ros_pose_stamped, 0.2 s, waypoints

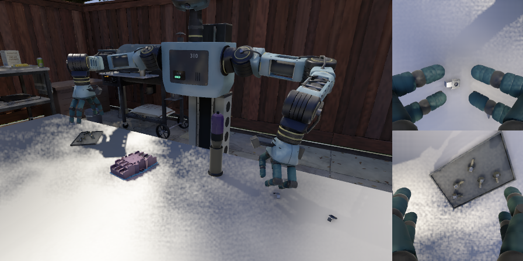R 401 -330 91, 0 0 -100, 99 17 0, 112, tips 19 -66 131, 19 66 131, -19 66 131, -19 -66 131. L 443 454 28, 11 -19 -98, -85 -52 0, 26, tips 19 21 109, 19 -21 109, -19 -21 109, -19 21 109. Base. Camera 1003 543 375, -82 -46 -34, -49 87 1
right_pose: {position: {x: 0.4012, y: -0.3297, z: 0.0911}, orientation: {x: 0.644, y: 0.765, z: 0.001, w: 0.001}}
right_gripper: {position: 0.1117}
right_thumb: {thumb_x: 0.0186, thumb_y: -0.0659, thumb_z: 0.1311}
right_index: {index_x: 0.0186, index_y: 0.0658, index_z: 0.1312}
right_middle: {middle_x: -0.0186, middle_y: 0.0658, middle_z: 0.1312}
right_ring: {ring_x: -0.0186, ring_y: -0.0658, ring_z: 0.1312}
left_pose: {position: {x: 0.4425, y: 0.4538, z: 0.0280}, orientation: {x: 0.866, y: -0.487, z: 0.096, w: 0.054}}
left_gripper: {position: 0.0263}
left_thumb: {thumb_x: 0.0186, thumb_y: 0.0214, thumb_z: 0.1088}
left_index: {index_x: 0.0186, index_y: -0.0210, index_z: 0.1090}
left_middle: {middle_x: -0.0186, middle_y: -0.0210, middle_z: 0.1089}
left_ring: {ring_x: -0.0186, ring_y: 0.0212, ring_z: 0.1090}
base: {forward: 0.0000, left: 0.0000, turn_left: 0.000}

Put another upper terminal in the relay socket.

right_pose: {position: {x: 0.4013, y: -0.3308, z: 0.0906}, orientation: {x: 0.641, y: 0.767, z: 0.004, w: -0.001}}
right_thumb: {thumb_x: 0.0186, thumb_y: -0.0658, thumb_z: 0.1312}
right_index: {index_x: 0.0186, index_y: 0.0657, index_z: 0.1312}
right_middle: {middle_x: -0.0186, middle_y: 0.0657, middle_z: 0.1312}
right_ring: {ring_x: -0.0186, ring_y: -0.0657, ring_z: 0.1312}
left_pose: {position: {x: 0.4492, y: 0.4575, z: 0.0352}, orientation: {x: 0.932, y: -0.337, z: 0.126, w: 0.044}}
left_gripper: {position: 0.0266}
left_thumb: {thumb_x: 0.0186, thumb_y: 0.0215, thumb_z: 0.1087}
left_index: {index_x: 0.0186, index_y: -0.0214, index_z: 0.1089}
left_middle: {middle_x: -0.0186, middle_y: -0.0211, middle_z: 0.1088}
left_ring: {ring_x: -0.0186, ring_y: 0.0213, ring_z: 0.1089}
base: {forward: 0.0000, left: 0.0001, turn_left: 0.000}
